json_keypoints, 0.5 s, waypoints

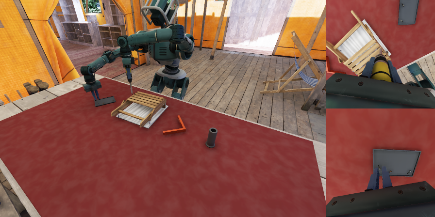R 602 -221 51, 0 4 -100, -97 24 1, 10. L 469 27 232, 0 -1 -100, -71 -71 0, 34. Base. Camera 1087 734 598, -67 -48 -57, -57 82 -2
{"right": {"points": [602.9, -225.9, 170.6, 617.0, -224.4, 50.5, 587.8, -217.1, 50.9]}, "left": {"points": [468.7, 27.9, 352.2, 450.0, 8.1, 232.3, 488.4, 46.4, 232.2]}, "base": [0.0, 0.0, 0.000]}

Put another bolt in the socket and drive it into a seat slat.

{"right": {"points": [605.0, -224.2, 153.1, 619.7, -228.3, 33.2, 590.6, -220.9, 33.1]}, "left": {"points": [468.5, 27.7, 353.4, 461.9, 19.8, 233.4, 476.1, 34.0, 233.4]}}
